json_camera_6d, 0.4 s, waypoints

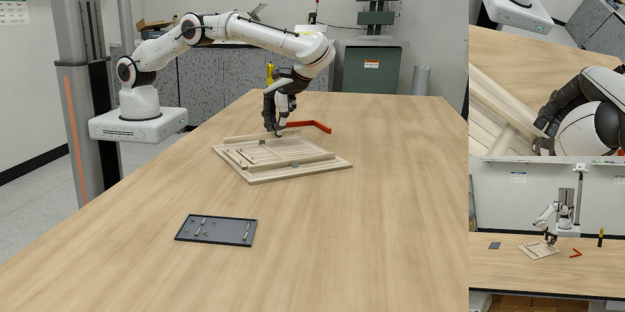R 132 -84 1248, -3 92 38, -44 -35 82, 7, tips 22 50 177, 34 80 178, 9 78 178, -15 61 79, -31 60 72. Base. Camera 1167, -1 -94 -34
{"arm": {"position": [0.132, -0.084, 1.248], "rotation": [-0.897, 0.148, -0.417, -0.441, -0.353, 0.825], "gripper": 0.007, "thumb": [0.022, 0.050, 0.177], "index": [0.034, 0.080, 0.178], "middle": [0.009, 0.078, 0.178], "ring": [-0.015, 0.061, 0.079], "little": [-0.031, 0.060, 0.072]}, "base": [0.000, 0.000, 0.000]}

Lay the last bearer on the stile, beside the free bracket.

{"arm": {"position": [0.132, -0.074, 1.252], "rotation": [-0.901, 0.129, -0.415, -0.433, -0.354, 0.829], "gripper": 0.000, "thumb": [0.022, 0.060, 0.174], "index": [0.033, 0.077, 0.177], "middle": [0.008, 0.072, 0.176], "ring": [-0.015, 0.061, 0.079], "little": [-0.031, 0.060, 0.072]}, "base": [0.000, 0.000, 0.000]}
